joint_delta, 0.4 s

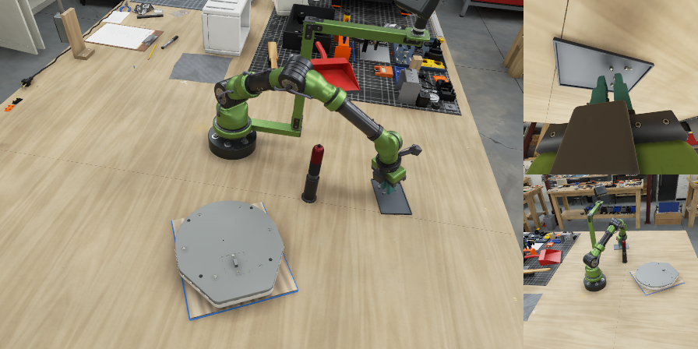R joints -50 51 31 81 -22 50 111, 131 532 37, -22 26 -94, -76 -65 -1, 14. Camera 1027 251 896, -71 -10 -70, -18 98 5

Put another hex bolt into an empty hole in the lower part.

R498505496511504479511500
